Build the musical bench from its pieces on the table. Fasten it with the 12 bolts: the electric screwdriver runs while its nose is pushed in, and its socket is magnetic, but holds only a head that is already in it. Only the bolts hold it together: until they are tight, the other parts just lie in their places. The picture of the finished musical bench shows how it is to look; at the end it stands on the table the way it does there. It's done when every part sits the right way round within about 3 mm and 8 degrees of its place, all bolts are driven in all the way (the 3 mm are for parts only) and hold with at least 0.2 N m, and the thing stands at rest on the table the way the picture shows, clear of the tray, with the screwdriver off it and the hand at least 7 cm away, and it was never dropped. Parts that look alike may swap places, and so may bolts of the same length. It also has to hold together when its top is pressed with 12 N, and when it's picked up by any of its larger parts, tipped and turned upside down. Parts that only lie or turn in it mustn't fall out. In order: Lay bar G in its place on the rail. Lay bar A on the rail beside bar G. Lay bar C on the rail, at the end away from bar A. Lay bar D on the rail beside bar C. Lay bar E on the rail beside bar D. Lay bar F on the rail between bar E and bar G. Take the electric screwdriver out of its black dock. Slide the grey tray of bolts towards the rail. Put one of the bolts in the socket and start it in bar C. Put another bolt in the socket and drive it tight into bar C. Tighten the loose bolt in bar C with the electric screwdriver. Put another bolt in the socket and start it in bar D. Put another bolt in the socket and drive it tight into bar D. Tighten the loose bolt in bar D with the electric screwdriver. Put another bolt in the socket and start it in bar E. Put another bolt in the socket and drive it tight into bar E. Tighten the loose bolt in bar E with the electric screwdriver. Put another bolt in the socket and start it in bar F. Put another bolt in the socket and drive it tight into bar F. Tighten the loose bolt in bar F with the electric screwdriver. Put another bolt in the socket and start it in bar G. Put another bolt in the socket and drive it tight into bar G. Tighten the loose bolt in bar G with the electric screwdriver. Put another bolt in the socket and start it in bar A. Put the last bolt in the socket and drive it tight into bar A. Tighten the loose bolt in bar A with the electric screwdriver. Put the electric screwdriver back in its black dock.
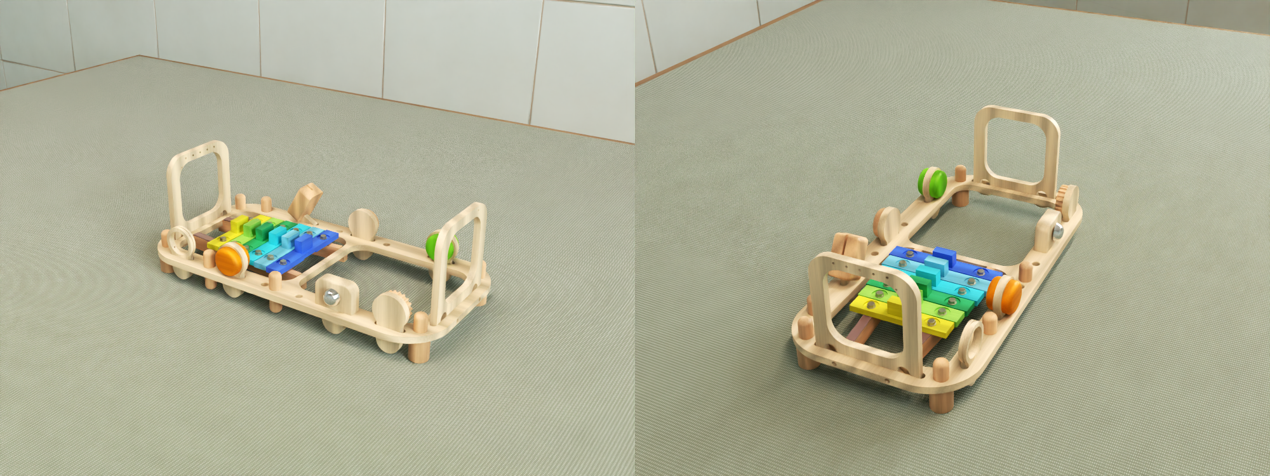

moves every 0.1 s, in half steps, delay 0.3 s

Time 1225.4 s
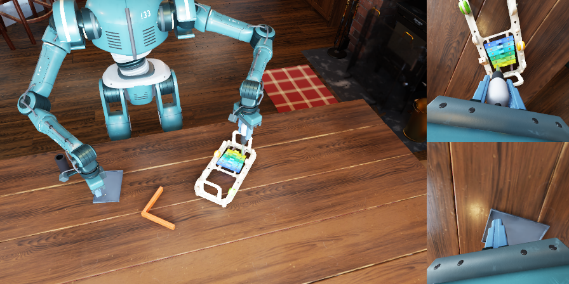C546 R398767426496600498444499583000e343703478 L533736476499600500444499583034e550671548

hold
hold
hold
hold
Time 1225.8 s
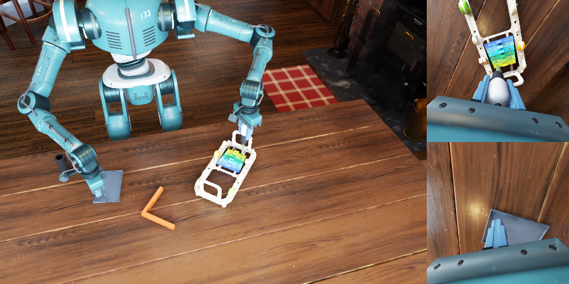C546 R398767426496600498444499583000e343703478 L533736476499600500444499583034e550671548

hold
hold
hold
hold
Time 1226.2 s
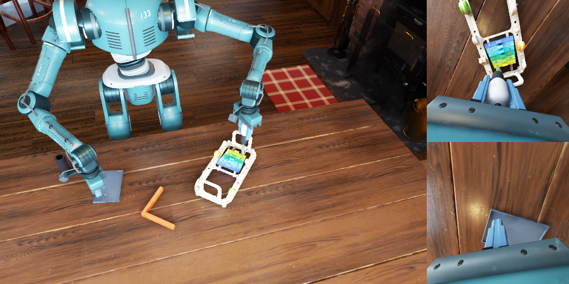C546 R398767426496600498444499583000e343703478 L533736476499600500444499583034e550671548

hold
hold
hold
hold
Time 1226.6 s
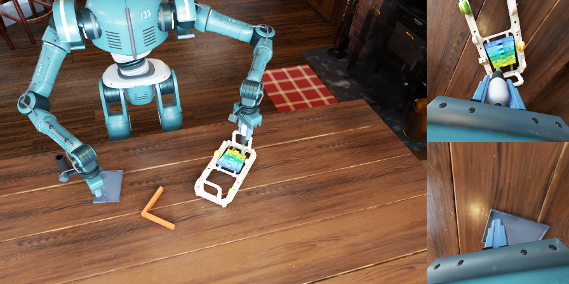C546 R398767426496600498444499583000e343703478 L533736476499600500444499583034e550671548

hold
hold
hold
hold
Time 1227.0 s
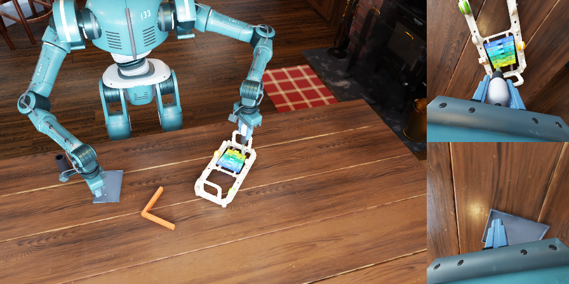C546 R398767426496600498444499583000e343703478 L533736476499600500444499583034e550671548

hold
hold
hold
hold
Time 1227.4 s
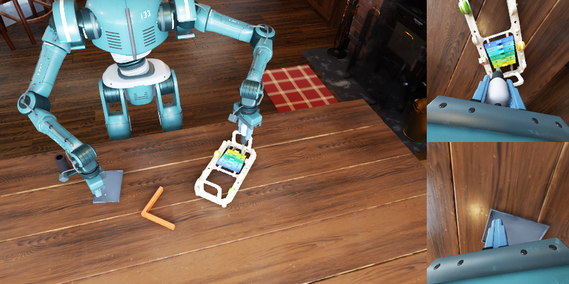C546 R398767426496600498444499583000e343703478 L533736476499600500444499583034e550671548

hold
hold
hold
hold
